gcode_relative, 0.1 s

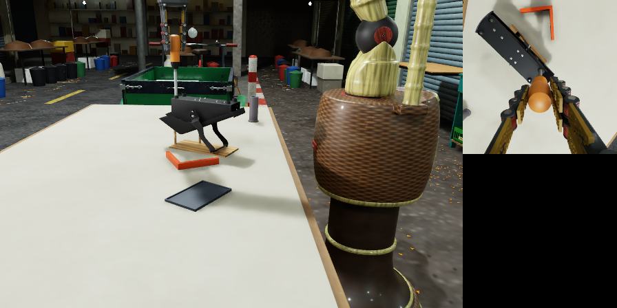R 682 11 347, 0 -1 -100, 91 41 0, 36. Base. Camera 457 1288 400, 3 -95 -31, -100 -3 1

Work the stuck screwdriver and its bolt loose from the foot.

G91 G1 X0.0 Y0.0 Z0.0 A0.0 B0.0 C0.0 S20.4
